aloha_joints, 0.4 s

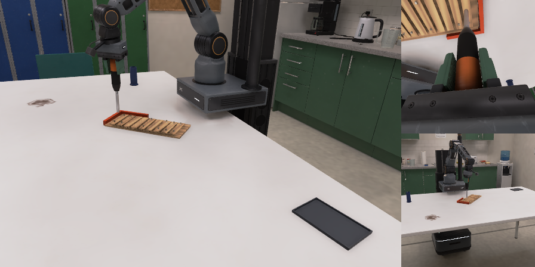R joints -11 24 98 -6 64 -33, 498 70 216, -10 -11 -99, 73 -68 1, 33. Torso joints 480. Base. Camera 726 1208 469, -42 -81 -41, -89 45 3
[-0.198, 0.427, 1.716, -0.106, 1.118, -0.577, 0.35, 0.480, 0.000, 0.000, 0.000]

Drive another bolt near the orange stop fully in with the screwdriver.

[-0.151, 0.345, 1.835, -0.115, 1.080, -0.615, 0.00, 0.480, 0.000, 0.000, 0.000]
